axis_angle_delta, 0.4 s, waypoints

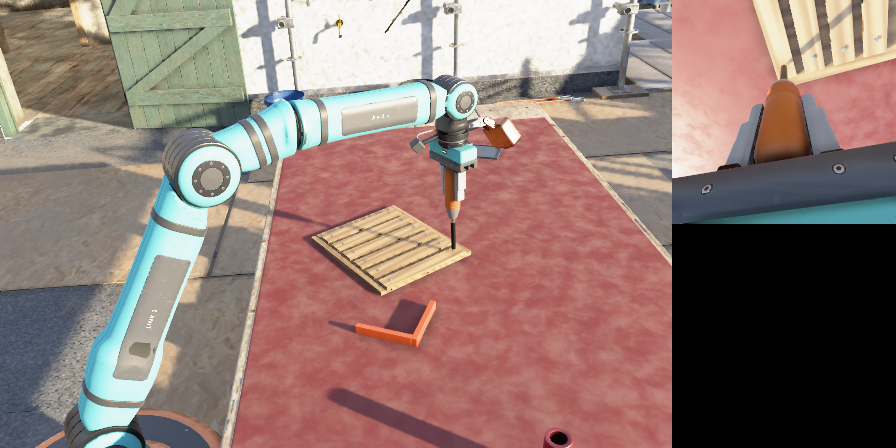R 823 393 177, 2 -1 -100, -49 87 -2, 34. Base. Camera 607 -869 832, -4 87 -49, 100 0 -8

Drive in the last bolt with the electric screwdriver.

position: -0.1 0.0 -0.4; gripper: 2.5
base: 0.0 0.0 0.0
